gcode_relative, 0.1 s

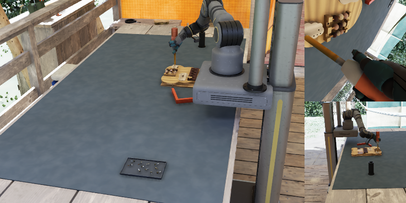R 418 -424 147, 91 -16 -38, 12 99 -12, 0, tips 57 80 66, 17 27 70, 4 21 59. Base. Camera -47 1532 831, 25 -85 -46, -97 -26 -4

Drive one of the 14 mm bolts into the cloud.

G4 P0
